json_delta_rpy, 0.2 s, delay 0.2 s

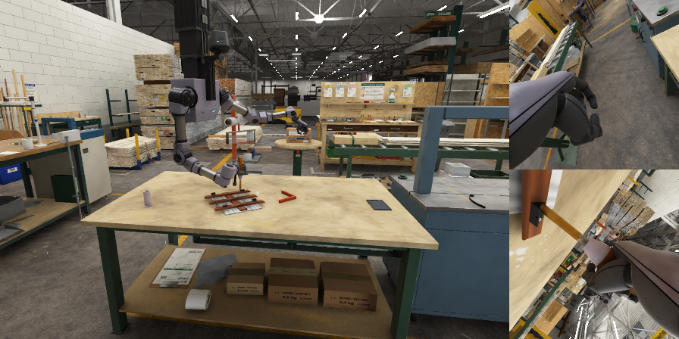R 356 21 917, 60 79 -8, -80 59 -13, 0, tips 35 63 103, 21 37 68, 5 36 68, -11 32 64, -25 29 62. L 503 772 1058, 0 1 -100, -78 -63 0, 2, tips 16 -34 109, 22 -58 110, 5 -43 74, -11 -40 66, -27 -38 59. Base. Camera 1084 -1553 1384, -39 88 -26, 92 40 0

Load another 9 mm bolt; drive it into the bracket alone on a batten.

{}
